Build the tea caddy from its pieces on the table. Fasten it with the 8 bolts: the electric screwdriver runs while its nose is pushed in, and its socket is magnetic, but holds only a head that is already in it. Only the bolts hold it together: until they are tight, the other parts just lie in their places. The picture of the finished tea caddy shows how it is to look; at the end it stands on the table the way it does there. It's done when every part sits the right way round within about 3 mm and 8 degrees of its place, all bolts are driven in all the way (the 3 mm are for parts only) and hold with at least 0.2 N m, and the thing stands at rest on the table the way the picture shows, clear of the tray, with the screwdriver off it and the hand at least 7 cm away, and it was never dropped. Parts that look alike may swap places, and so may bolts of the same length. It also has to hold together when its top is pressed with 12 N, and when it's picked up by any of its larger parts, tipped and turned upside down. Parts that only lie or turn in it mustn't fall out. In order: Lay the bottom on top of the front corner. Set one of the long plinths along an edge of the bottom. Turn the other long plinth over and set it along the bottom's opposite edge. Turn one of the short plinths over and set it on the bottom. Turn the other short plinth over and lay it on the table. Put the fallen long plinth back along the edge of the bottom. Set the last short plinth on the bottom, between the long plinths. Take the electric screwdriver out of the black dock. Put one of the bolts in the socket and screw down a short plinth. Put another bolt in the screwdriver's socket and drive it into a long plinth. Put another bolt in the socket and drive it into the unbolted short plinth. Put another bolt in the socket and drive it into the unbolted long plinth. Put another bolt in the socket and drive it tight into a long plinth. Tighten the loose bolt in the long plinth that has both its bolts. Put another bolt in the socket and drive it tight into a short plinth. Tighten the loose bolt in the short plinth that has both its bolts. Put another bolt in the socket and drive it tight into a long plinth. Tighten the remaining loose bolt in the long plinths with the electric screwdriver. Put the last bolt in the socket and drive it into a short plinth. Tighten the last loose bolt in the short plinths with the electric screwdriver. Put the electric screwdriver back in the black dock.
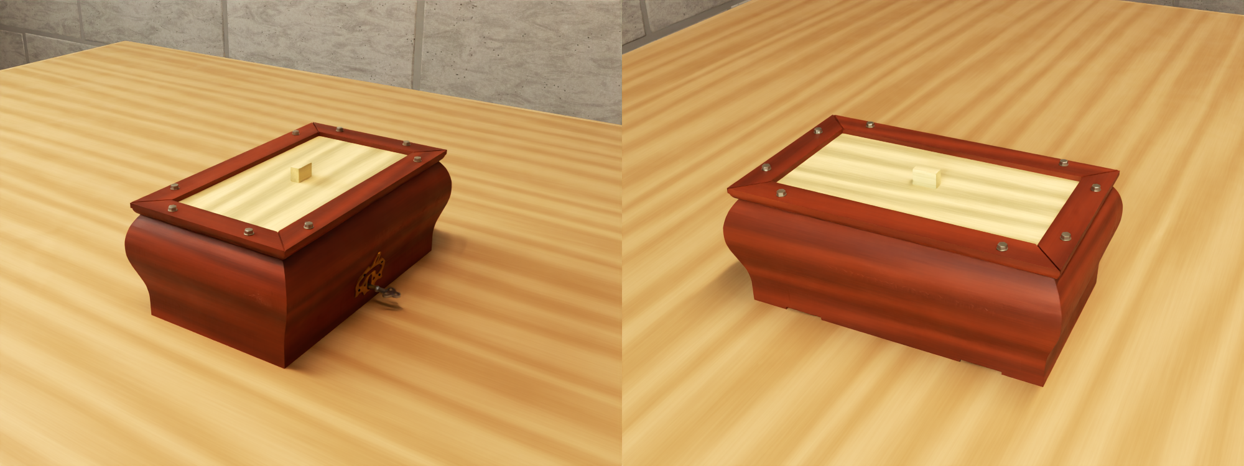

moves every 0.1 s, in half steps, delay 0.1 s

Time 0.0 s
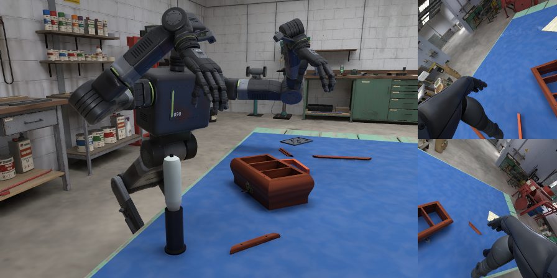C514 R496529446501600496565496424096t515488623i521606624m504606625r487607622l472604602e421529457 L586522519503600502435500576096t515512623i521394624m504394625r487393622l472396602e588534590

R499498503 L499498503
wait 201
R499488503e496488501 L499490503
R497474503e490470506 L497476503
R495458504497500499500e485452512 L495458504497500499500
R495448504e484440515 L495446504
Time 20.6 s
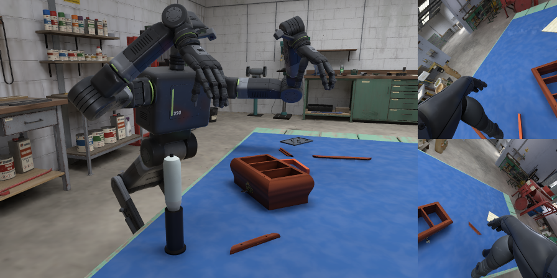C514 R496525446501600495565496424096t515488623i521606624m504606625r487607622l472604602e420523458 L586518519503600501435501576096t515512623i521394624m504394625r487393622l472396602e587529591

R495444504e485432516 L496442506e481454496
R499438503e487424518 L499438503e478450493
R502430499e490418519 L500434500e478438498
R502428499e490416519 L502428499e478430504
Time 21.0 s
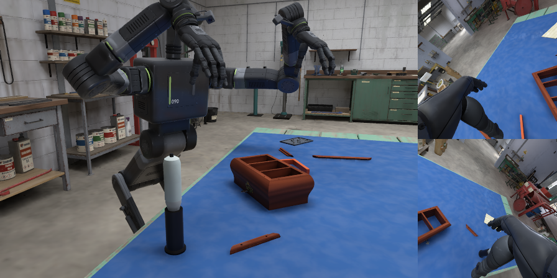C514 R496512446501600495565496424096t515488623i521606624m504606625r487607622l472604602e417507461 L585505519503600501435501576096t515512623i521394624m504394625r487393622l472396602e584518591

R501426502e490418519 L500428500e475430503
R499432503e491422516 L498432501e475434501
R498438501e494428513 L499438503e477440500
R500446500e495438510 L500446500e477448500
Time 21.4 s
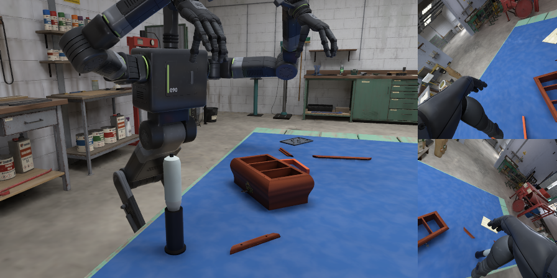C514 R496498446501600495565496424096t515488623i521606624m504606625r487607622l472604602e415491464 L585491519503600501436501576096t515512623i521394624m504394625r487393622l472396602e581504591

R502456499502500499500e498450507 L502458499500500500500e480460497
R502468499 L500468500e481472495
R500482500 L501484502e483488496
R499494503e500494500 L499494503500500500500
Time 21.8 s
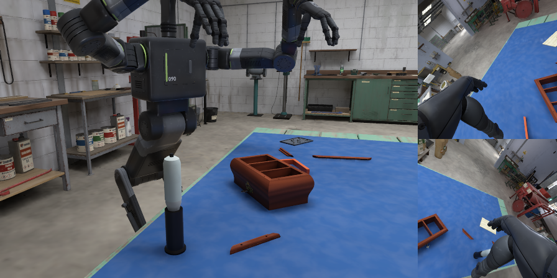C514 R496492446501600496565496424096t515488623i521606624m504606625r487607622l472604602e414482466 L586485519503600501435501576096t515512623i521394624m504394625r487393622l472396602e579498590

hold
hold
hold
L499494503
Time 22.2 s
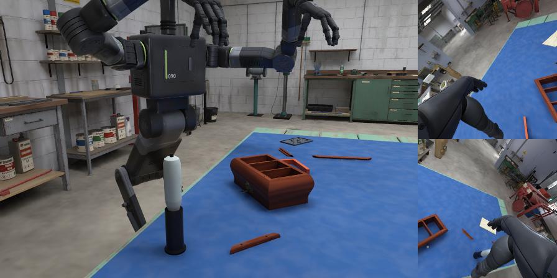C514 R496492446501600496565496424096t515488623i521606624m504606625r487607622l472604602e414483466 L586485519503600502436501576096t515512623i521394624m504394625r487393622l472396602e579499589

L499496503
hold
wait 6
Ri499500500m500490500r500497501
Ri497500500m500466493r500476499l501488505
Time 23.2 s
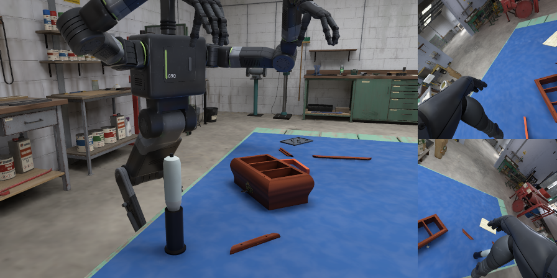C514 R496492446501600496565496424096t515488623i521606624m504606625r487607622l472604602e414483466 L586485519503600502436501576096t515512623i521394624m504394625r487393622l472396602e579499589

Ri495500500m501446471r501442481l505457504
Ri495500500m502452457r502441455l507438480
Rm501475462r503464451l505451456
Rm501493481l503480459
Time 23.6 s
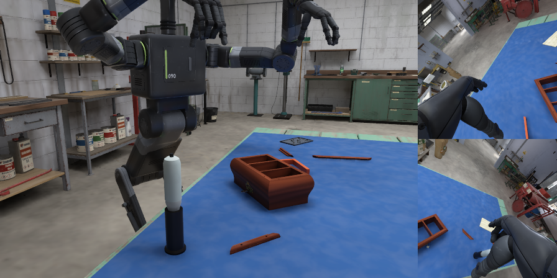C514 R496492446501600496565496424073t515488623i516605624m505547590r489543590l478547595e414483466 L586485519503600502436501576096t515512623i521394624m504394625r487393622l472396602e579499589

Rm501498493
Rm500499495l500501492
Rr500500498
Rr500501496l500500497
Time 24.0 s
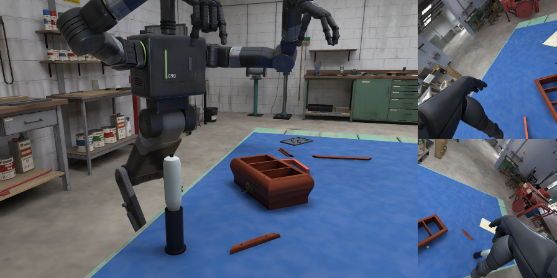C514 R496492446501600496565496424072t515488623i515605624m506543576r490540570l479539562e414483466 L586485519503600501436501576096t515512623i521394624m504394625r487393622l472396602e579499589

Rr500500498
Rr500500498
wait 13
L497498503502500499500
L495504510511500489500e503490507
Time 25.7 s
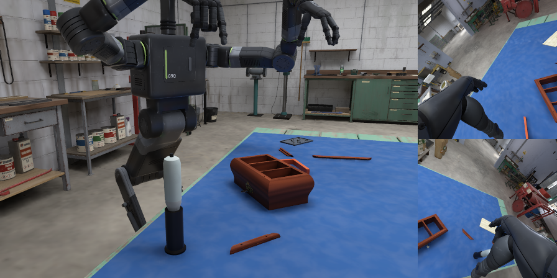C514 R496492446501600496565496424072t515488623i515605624m506543574r490540567l479539560e414483466 L586485519503600502436501576096t515512623i521394624m504394625r487393622l472396602e579499589

L495512519517502478500e508480521
L493524537520504475500e514482542
L492536552518506480500e518492557
L492548569515508488500e521498584
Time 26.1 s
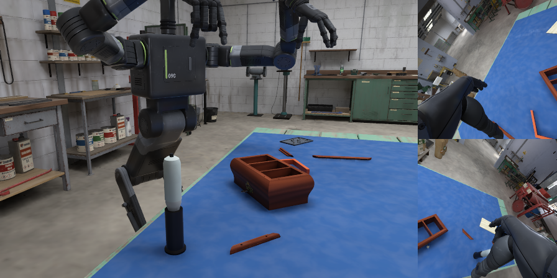C514 R496492446501600496565496424072t515488623i515605624m506543574r490540567l479539560e414482466 L585489524517598513437500578096t515512623i521394624m504394625r487393622l472396602e581496597

L496560579510508494500e522500607
L497568581506508500500e515496623
L496574579502508506500e506500628
L493578578496508512500
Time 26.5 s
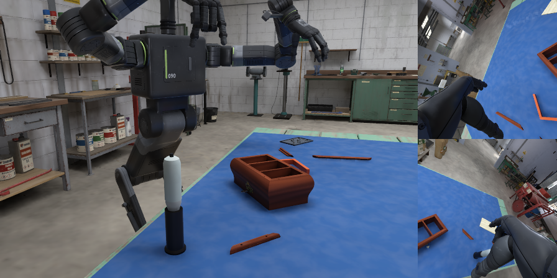C514 R496492446501600496565496424072t515488623i515605624m506543574r490540567l479539560e414482466 L584502539522596518442498581096t515512623i521394624m504394625r487393622l472396602e584495620

L493586578492508518500
L496586574486508525500
L497586572483506528500
L496574562479506529500
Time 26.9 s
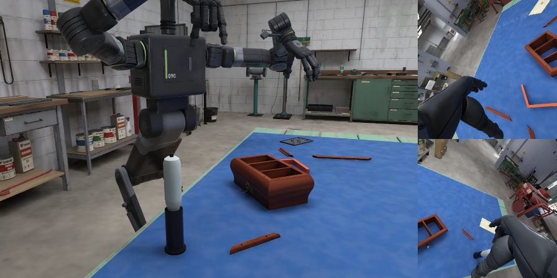C514 R496492446501600496565496424072t515488623i515605624m506543574r490540567l479539560e414483466 L583520554509599511447496585096t515512623i521394624m504394625r487393622l472396602e579501648

L496560551476504533500
L497542537472504534500
L501526525472502532500
L502510512482500520500
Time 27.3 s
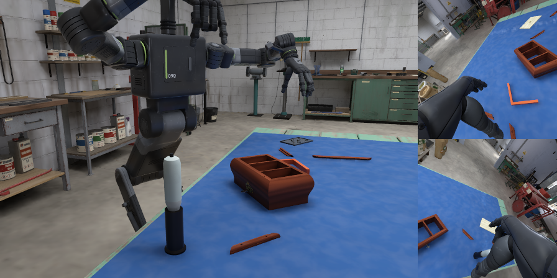C514 R496492446501600496565496424072t515488623i515605624m506543574r490540567l479539560e414483466 L582531564487599494451499587096t515512623i521394624m504394625r487393622l472396602e568495668

hold
L500498500499500503500
hold
hold
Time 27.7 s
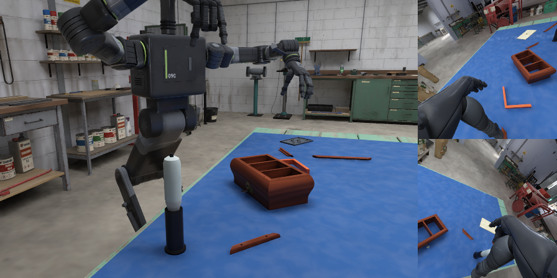C514 R496492446501600496565496424072t515488623i515605624m506543574r490540567l479539560e414483466 L583532565481597488450500587096t515512623i521394624m504394625r487393622l472396602e567494670

hold
hold
L497498499
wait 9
R498502501502500499500
R499510503509502495500
R503524507518504487500e480516499
